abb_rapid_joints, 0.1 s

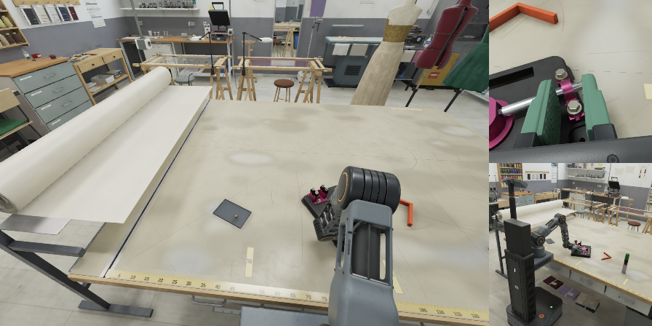R joints 12 53 114 -110 71 -15, 471 -258 820, 20 -95 -25, -98 -22 5, 23. Torso joints 465. Base. Camera 25 174 1502, 76 7 -64, 9 -100 0
MoveAbsJ [12.0,53.4,113.7,-110.3,70.7,-15.2], vmax, fine, tool0;
g_MoveTo 23.4;
Set_torso [464.9];
Set_base [0.0,0.0,0.0];

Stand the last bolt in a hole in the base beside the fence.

MoveAbsJ [12.0,52.5,114.2,-110.2,70.5,-15.6], vmax, fine, tool0;
g_MoveTo 28.4;
